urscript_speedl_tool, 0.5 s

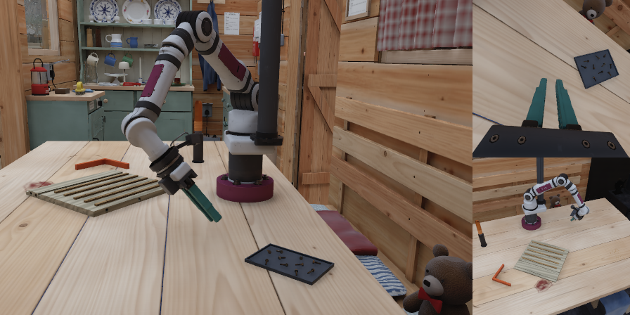R -43 331 888, 62 78 9, 47 -27 -84, 16. Camera 1149, 1 22 98, 100 -2 0

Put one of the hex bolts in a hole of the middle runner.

speedl(in_tool([0.038, 0.184, 0.110, 0.24, 0.33, 0.28]), a=5)
rq_move(172)
